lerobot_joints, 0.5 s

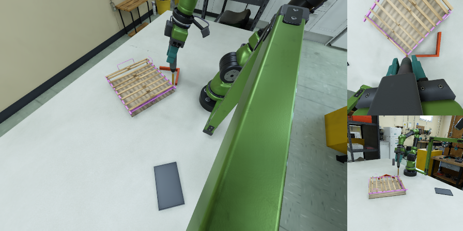R joints -20 -27 -9 136 -15 63 -36, 242 59 219, 26 15 -95, 50 -87 0, 34. Camera 12 444 528, 23 -41 -88, -87 -49 0
{"j1.pos": -20.3, "j2.pos": -27.2, "j3.pos": -8.7, "j4.pos": 136.3, "j5.pos": -14.8, "j6.pos": 62.7, "j7.pos": -35.8, "grip.pos": 36}

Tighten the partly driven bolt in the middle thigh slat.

{"j1.pos": -20.3, "j2.pos": -26.1, "j3.pos": -9.5, "j4.pos": 134.2, "j5.pos": -15.2, "j6.pos": 64.2, "j7.pos": -37.0, "grip.pos": 0}
